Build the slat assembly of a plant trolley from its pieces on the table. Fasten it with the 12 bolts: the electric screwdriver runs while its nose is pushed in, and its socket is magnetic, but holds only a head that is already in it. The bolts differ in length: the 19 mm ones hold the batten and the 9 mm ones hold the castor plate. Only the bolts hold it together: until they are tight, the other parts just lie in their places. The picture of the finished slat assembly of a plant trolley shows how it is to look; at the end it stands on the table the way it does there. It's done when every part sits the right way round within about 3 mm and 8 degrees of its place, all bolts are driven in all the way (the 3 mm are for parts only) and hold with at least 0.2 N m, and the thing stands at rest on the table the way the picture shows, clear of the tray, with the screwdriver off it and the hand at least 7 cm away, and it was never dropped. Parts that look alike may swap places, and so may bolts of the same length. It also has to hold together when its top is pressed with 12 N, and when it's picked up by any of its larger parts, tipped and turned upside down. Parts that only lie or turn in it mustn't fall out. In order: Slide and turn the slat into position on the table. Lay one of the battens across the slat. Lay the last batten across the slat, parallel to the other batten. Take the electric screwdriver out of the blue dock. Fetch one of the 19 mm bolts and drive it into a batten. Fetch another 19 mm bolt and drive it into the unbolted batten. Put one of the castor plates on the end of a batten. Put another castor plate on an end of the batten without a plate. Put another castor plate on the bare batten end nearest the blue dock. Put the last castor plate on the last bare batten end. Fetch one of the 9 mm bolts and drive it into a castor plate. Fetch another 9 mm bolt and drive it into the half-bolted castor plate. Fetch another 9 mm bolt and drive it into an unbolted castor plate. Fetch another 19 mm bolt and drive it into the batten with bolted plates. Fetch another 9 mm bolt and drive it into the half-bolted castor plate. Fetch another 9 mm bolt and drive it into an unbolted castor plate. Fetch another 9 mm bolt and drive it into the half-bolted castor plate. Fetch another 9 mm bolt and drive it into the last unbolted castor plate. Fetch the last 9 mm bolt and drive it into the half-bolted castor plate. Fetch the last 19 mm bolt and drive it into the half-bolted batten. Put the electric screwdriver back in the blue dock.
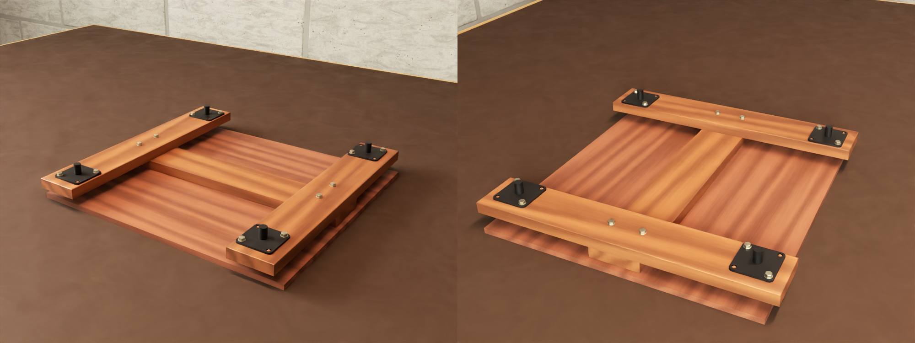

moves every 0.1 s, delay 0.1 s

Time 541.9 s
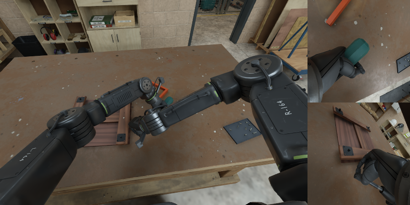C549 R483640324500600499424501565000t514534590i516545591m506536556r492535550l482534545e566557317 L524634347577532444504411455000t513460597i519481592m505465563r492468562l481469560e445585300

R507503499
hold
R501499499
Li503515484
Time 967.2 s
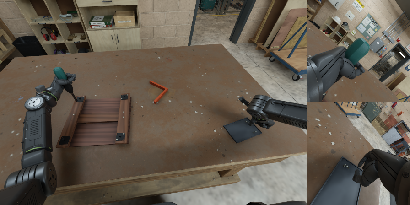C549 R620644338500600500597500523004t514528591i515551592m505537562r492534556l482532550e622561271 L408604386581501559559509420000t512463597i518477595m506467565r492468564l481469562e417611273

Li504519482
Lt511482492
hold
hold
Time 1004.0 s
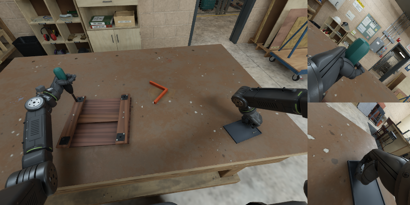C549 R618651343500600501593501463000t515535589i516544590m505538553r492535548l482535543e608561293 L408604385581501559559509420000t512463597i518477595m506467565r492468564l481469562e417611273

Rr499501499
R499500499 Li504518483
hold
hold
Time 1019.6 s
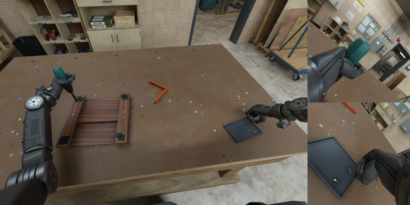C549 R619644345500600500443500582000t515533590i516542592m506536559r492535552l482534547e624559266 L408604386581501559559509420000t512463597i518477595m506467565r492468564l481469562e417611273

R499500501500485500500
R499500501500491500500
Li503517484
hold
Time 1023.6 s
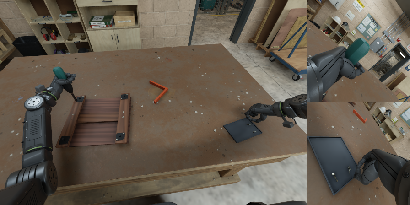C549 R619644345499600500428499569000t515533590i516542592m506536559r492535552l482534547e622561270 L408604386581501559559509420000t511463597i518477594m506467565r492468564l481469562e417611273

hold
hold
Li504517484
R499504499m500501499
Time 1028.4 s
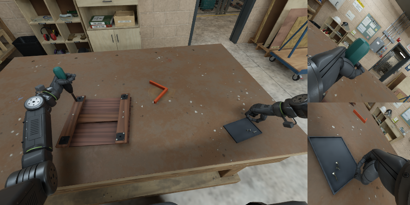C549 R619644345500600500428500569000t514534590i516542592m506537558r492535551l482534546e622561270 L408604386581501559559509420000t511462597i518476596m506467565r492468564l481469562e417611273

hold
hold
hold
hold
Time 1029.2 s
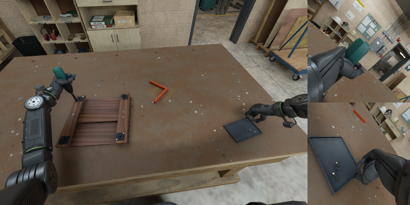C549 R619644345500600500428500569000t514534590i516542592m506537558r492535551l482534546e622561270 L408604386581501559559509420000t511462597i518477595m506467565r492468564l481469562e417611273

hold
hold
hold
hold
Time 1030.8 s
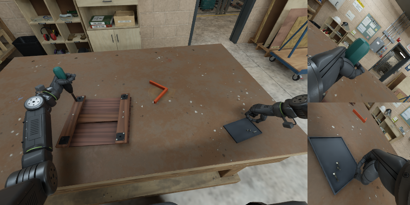C549 R619644344500600500429500571000t514533590i516543592m506537558r492535552l482533547e623561269 L408604386581501559559509420000t512463597i518477594m506467565r492468564l481469562e417611273

R489503481500517500500m500500502r500500502
R487503478500519500500m500500502l500500501 Li504519482
R487503479500519500500m500500502r500500501l500500501
R488502481500518500500
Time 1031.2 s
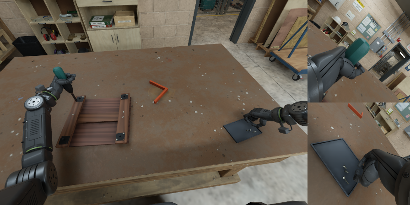C549 R616645339500600500442500581002t514529590i515550592m505536561r492534554l483533549e625559262 L408604386581501559559509420000t511462597i518476596m506467565r492468564l481469562e417611273

R490503485501514500500r500499501
R492505489501510500500
R494508494
R497510497500503500500 Li504518483
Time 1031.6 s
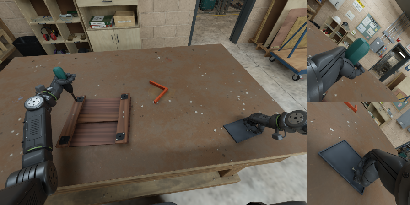C549 R613647334500600500456500590003t514528590i515550592m505536562r492534555l482533550e627558255 L408604386581501559559509420000t511462597i518477595m506467565r492468564l481469562e417611273

R498508499
hold
hold
hold
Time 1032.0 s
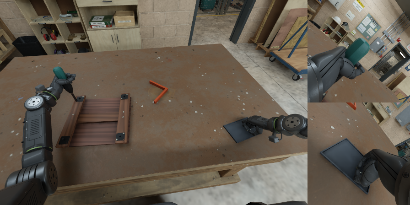C549 R613650334500600500458500591003t514528590i515550592m505536562r492534555l482533550e627558256 L408604386581501559559509420000t511462597i518477595m506467565r492468564l481469562e417611273

Rt500501500i500499500
Ri500498499
Rt500502499m500500498r500500498l500500499
Ri500498499m500500497l500500498
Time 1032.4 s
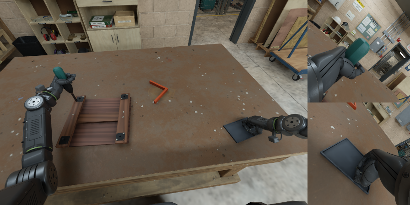C549 R613650334500600500458500591002t514529590i515550592m505536562r492534555l482533550e627558256 L408604386581501559559509420000t511463597i518477595m506467565r492468564l481469562e417611273

Rr500500498 Li504517484
Rm500500498r500501498
Rt501501500l500501499
Rm500500499l500501499
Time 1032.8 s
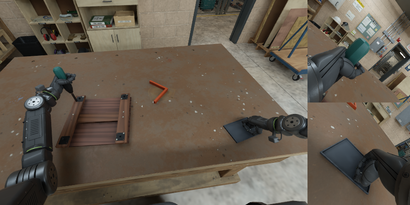C549 R613650334500600500458500591000t514530589i515548591m505537559r492534553l482533548e627558256 L408604386581501559559509420000t511463597i518477595m506467565r492468564l481469562e417611273

Ri500499500r500500499
Rt500501500
hold
Rt500501500
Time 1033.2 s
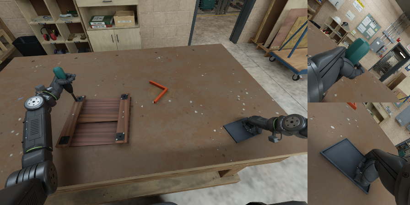C549 R613650334500600500458500591000t515531590i516547591m505537559r492534552l482534547e627558256 L408604386581501559559509420000t511463597i518477594m506467565r492468564l481469562e417611273

Ri500499500
Rt500501500
Li503517485
R498500499500501500500t500501500
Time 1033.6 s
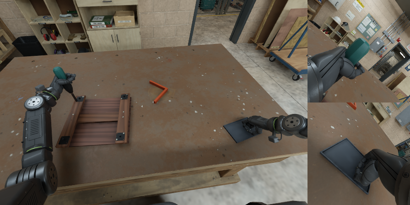C549 R613650334500600500458500591000t515531590i516547591m505536558r492534552l482534547e627558256 L408604386581501559559509420000t512463597i518477594m506467565r492468564l481469562e417611273

R497500499500503500500
R496500499500505500500 Lt511482492i504519482
R495499500500506500500i500499500
R495499500500506500500t500501500
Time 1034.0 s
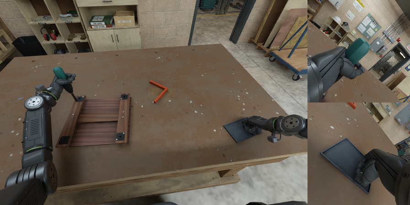C549 R612650334500600500461500592000t515532590i516547591m505536558r492534552l482534547e627558256 L408604386581501559559509420000t511462597i518476596m506467565r492468564l481469562e417611273

R495499500500506500500
R495499499500506500500i500499500
R495498499500507500500t500501500
R496498499500507500500 Li504518483
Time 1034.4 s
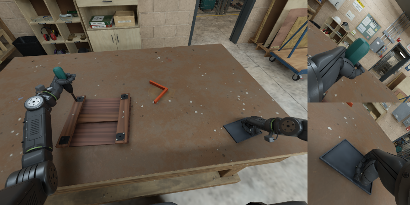C549 R611650334500600500467500594000t515533590i516546591m505536558r492534552l482534547e627558256 L408604386581501559559509420000t511463597i518477595m506467565r492468564l481469562e417611273

R496498499500507500500i500499500
R496499499500506500500t500501500
R495499499500506500500
R495499499500506500500
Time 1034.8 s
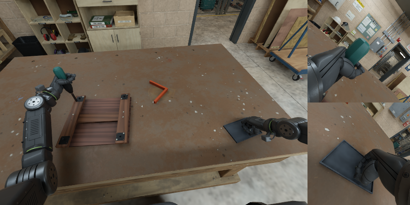C549 R610650333500600500474500597000t515533590i516545591m505536558r492534552l482534547e627558255 L408604386581501559559509420000t512463597i518477595m506467565r492468564l481469562e417611273

R495499499500507500500i500499500
R495499499500507500500
R494499499500507500500i500498499
R495499499500506499500t500501500 Li504517484
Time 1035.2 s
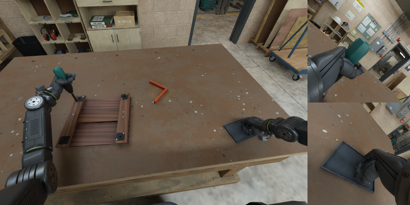C549 R609650333499600500481500598000t515534590i516545592m505536558r492534552l482534547e627558255 L408604386581501559559509420000t512463597i518477595m506467565r492468564l481469562e417611273

R495499499500506499500
R495499499500506500500
R495499499500507500500
R495499499500507500500
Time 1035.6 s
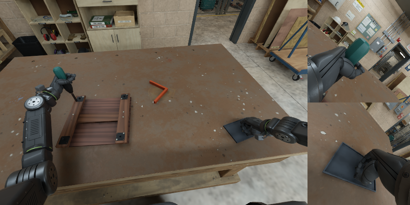C549 R608650333500600500487500599000t515534590i516545591m505536558r492534552l482534547e627558255 L408604386581501559559509420000t512463597i518477594m506467565r492468564l481469562e417611273

R495500499500507500500
R495500499500506500500
R496500499500506500500
R495500500500506500500
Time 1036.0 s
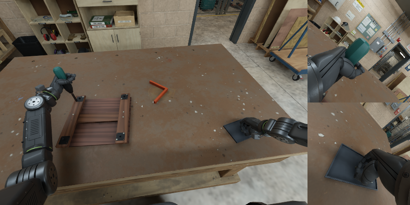C549 R607650333500600500495500600000t515534590i516545591m505536558r492534552l482534547e627558255 L408604386581501559559509420000t512463597i518477594m506467565r492468564l481469562e417611273

R496500500501506500500 Li503517485
R495500500501507500500
R496499499500507499500
R495499499500506499500 Li504519482
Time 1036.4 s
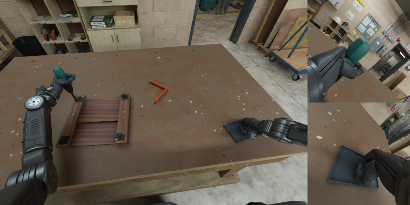C549 R606650333499600500502500600000t515533590i516545591m505536558r492534552l482534547e627558255 L408604386581501559559509420000t511463597i518476595m506467565r492468564l481469562e417611273

R496499500500506500500
R496499500t500501500i500499500
R497500500500503500500t500499500i500501500
hold
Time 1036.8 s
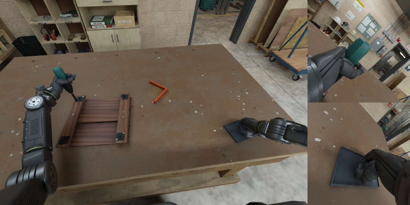C549 R605650333499600500508500600000t515533590i516545591m505536558r492534552l482534547e627558256 L408604386581501559559509420000t511463597i518477595m506467565r492468564l481469562e417611273

Rt500497500i500503500
Rt500495500i499505500m500500502r500500502l500500501 Li504518483
Ri499505500l500499502
Rr500499502
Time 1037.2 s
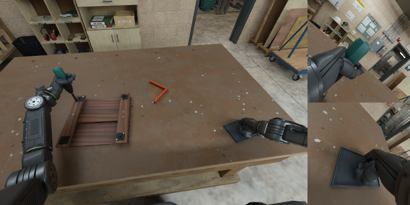C549 R605650333500600500510500600000t515531590i516548591m505536559r492534552l482534547e627558256 L408604386581501559559509420000t512463597i518477595m506467565r492468564l481469562e417611273

Rt500498500m500500502r500500502l500499502
hold
Rm500500502
Rr500500501
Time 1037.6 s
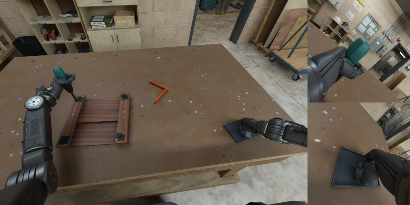C549 R604650333500600500510500600003t515528590i515551591m505536561r492534555l482532549e627558256 L408604386581501559559509420000t512463597i518477595m506467565r492468564l481469562e417611273

hold
R499495500 Li504517484
R499490500
R502485499
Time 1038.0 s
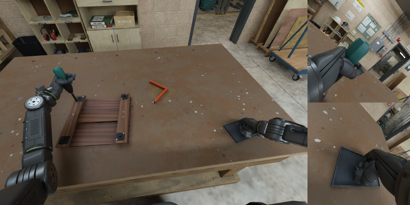C549 R604650333500600500509500600004t515527590i515551591m505536562r492534556l482532550e627558256 L408604386581501559559509420000t512463597i518477594m506467565r492468564l481469562e417611273

R507483498
R511485498
R511488498
R509492499
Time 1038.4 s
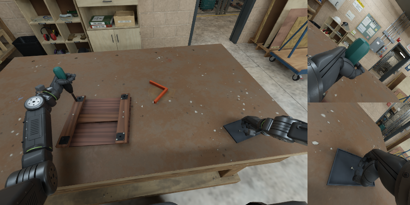C549 R606645332500600500510500600004t515527590i515551591m505536562r492534556l482532550e627557252 L408604386581501559559509420000t512463597i518477594m506467565r492468564l481469562e417611273

hold
hold
Li503517485
Lt510481491
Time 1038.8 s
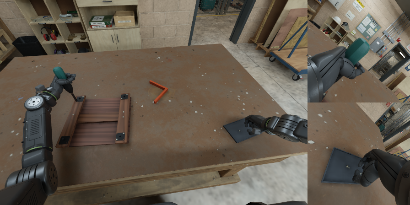C549 R609643332499600500509500600004t515527590i515551591m505536562r492534556l482532550e628556251 L408604386581501559559509420000t512463597i518477594m506467565r492468564l481469562e417611273

hold
Li504519482
Lt511482492
hold
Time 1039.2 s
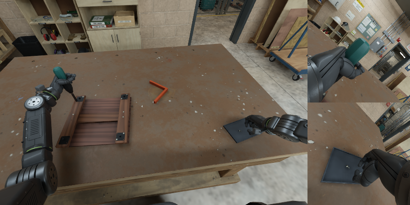C549 R609643332500600500509500600004t515527590i515551591m505536562r492534556l482532550e628556251 L408604386581501559559509420000t511462596i518476596m506467565r492468564l481469562e417611273

hold
hold
hold
Li504518483
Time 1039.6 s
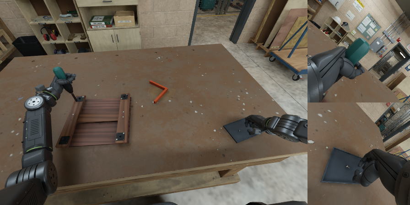C549 R609643332500600500510500600004t515527590i515551591m505536562r492534556l482532550e628556251 L408604386581501559559509420000t511463597i518477595m506467565r492468564l481469562e417611273

hold
hold
hold
hold
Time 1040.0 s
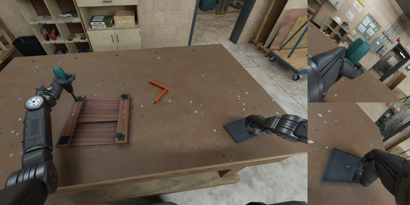C549 R609643332500600500509500600004t515527590i515551591m505536562r492534556l482532550e628556251 L408604386581501559559509420000t511463597i518477595m506467565r492468564l481469562e417611273

hold
hold
hold
Li504517484
